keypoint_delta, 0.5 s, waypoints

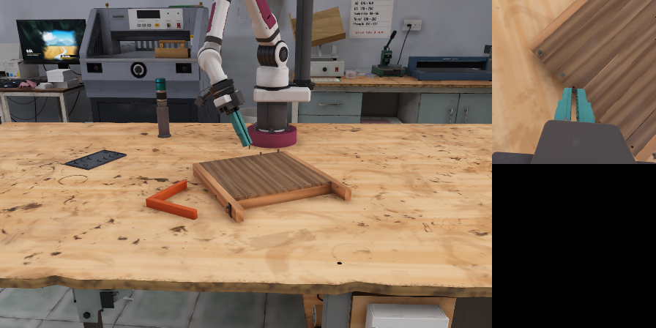R -1 310 1088, 40 90 -16, -44 3 -90, 6. Camera 384, 0 33 94, 100 1 0

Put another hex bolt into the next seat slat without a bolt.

R501513501503498494507498502
